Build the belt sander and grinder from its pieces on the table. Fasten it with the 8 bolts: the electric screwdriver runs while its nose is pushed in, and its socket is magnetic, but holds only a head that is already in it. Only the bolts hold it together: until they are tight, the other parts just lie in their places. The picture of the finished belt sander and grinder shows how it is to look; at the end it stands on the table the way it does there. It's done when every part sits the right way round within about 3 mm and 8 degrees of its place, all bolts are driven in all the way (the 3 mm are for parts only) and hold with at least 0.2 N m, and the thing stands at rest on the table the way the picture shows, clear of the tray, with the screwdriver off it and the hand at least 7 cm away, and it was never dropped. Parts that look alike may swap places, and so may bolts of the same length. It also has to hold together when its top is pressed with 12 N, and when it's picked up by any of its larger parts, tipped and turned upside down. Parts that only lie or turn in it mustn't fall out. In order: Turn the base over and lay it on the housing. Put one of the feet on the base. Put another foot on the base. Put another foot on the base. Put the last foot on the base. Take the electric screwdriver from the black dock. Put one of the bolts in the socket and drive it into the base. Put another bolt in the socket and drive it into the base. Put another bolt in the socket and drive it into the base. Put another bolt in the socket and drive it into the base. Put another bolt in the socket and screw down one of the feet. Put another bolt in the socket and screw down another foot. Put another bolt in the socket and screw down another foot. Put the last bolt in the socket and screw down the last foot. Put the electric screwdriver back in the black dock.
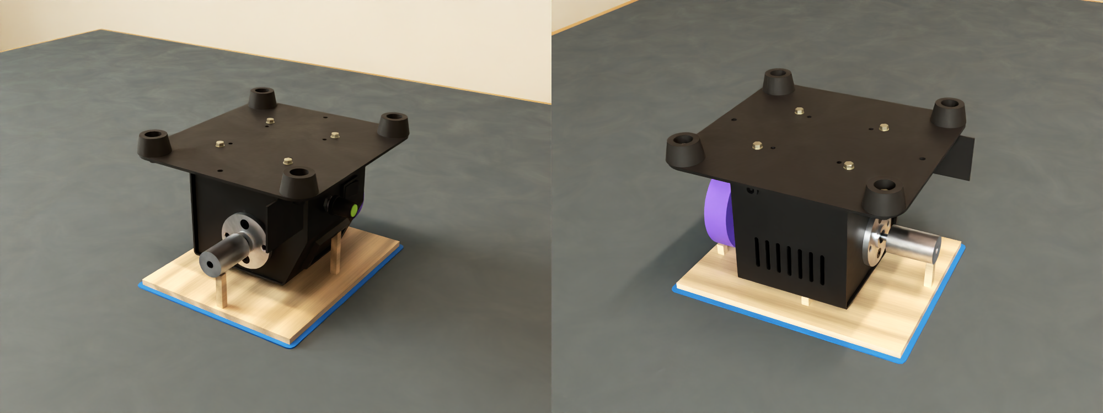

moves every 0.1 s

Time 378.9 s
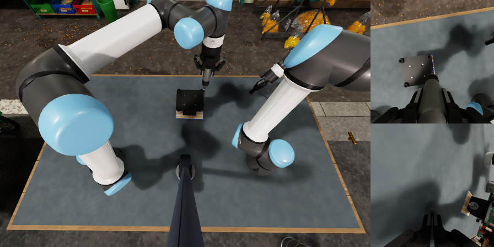C565 R607690399442577474435437458002 L525627378501600500599499484035

R485498497487512503500 L512500504500489500500
R485498497487512503500 L512500503500489500500
R485498496487512503500 L512501503500489500500
R484498496486512503500 L511501503500489500500
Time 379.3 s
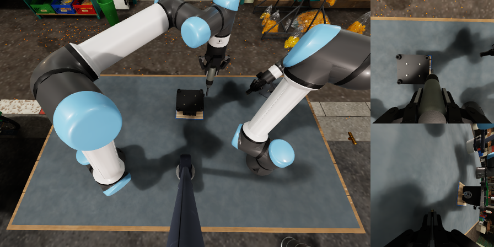C565 R601689398434570471432429483002 L530628379501600500600499501035

R485497496485511503500 L511500503500489500500
R485497497485511502500 L512500503500489500500
R485497497485511502500 L512499504500489499500
R485497496485510503500 L512500504500489500500
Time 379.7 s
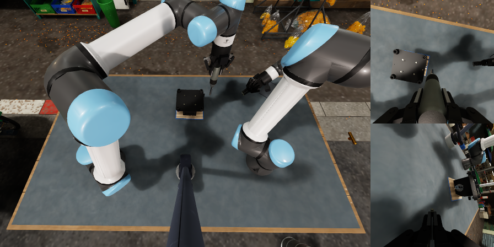C565 R594687396427561468434426512002 L535628381501600500598499518035

R485497496485509502500 L512499503500489500500
R484497496485509502500 L512500503500489500500
R484496496485509502500 L512500503501489500500
R485497497484509502500 L512500503501489500500
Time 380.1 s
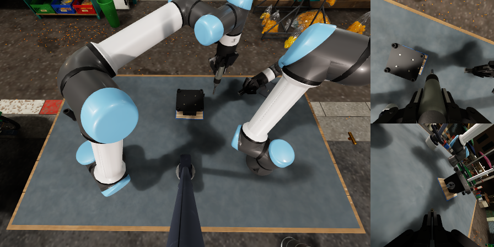C565 R586686394420550466440431540002 L541629382500600500593500536035

R485497498483508502500 L512500503500489500500
R485497498483507502500 L512499504500489499500
R485497497484507502500 L511501504500489499500
R485497497483507502500 L511500504500489500500
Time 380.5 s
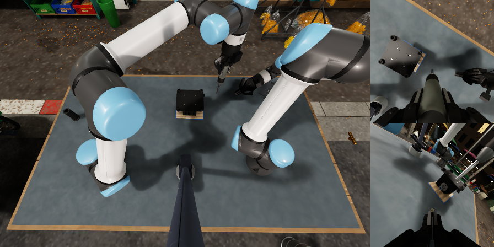C565 R580684393415539464447443563002 L546629384501600500586499551035

R485497496483507501500 L511500504500489500500
R484497496483506501500 L511500504500489500500
R484497496483505501500 L511501504500489500500
R486497496482505502500 L512502503500489500500
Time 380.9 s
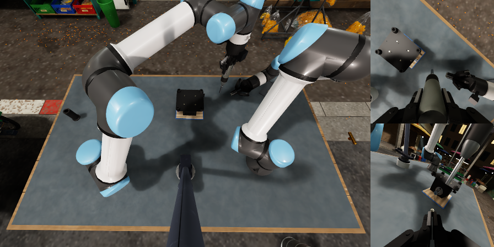C565 R573683392412530462453459578002 L550629386500600500577500563035

R487497495482505501500 L512501503500489500500
R486498495482504501500 L511499503500489500500
R486498496482504501500 L511499504500489500500
R486498497483504502500 L511500503500489500500
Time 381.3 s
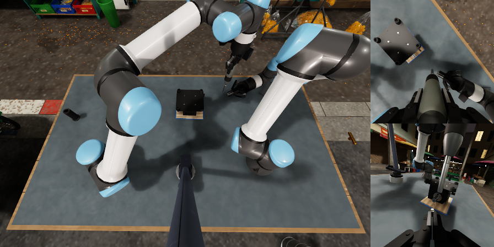C565 R567682389409517462459484590002 L556630387500600500564500577035

R486498498484504501500 L510501503500490500500
R488498498486503501500 L508501503500492499500
R492498499490502501500 L506503502500494500500
R497499500495501501500 L505504501500496500500
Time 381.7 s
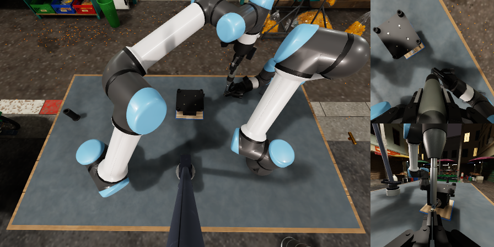C565 R562681389408509463463500593002 L559631388500600500555500584035

R499499500 L503503500
L501502500
hold
hold
hold
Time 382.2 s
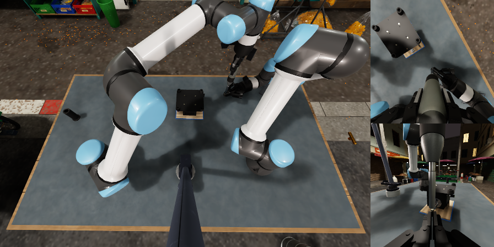C565 R562681389407508463463500593002 L560632388500600500554500584035

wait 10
L500501500
L500503499
L500504499
L500502500
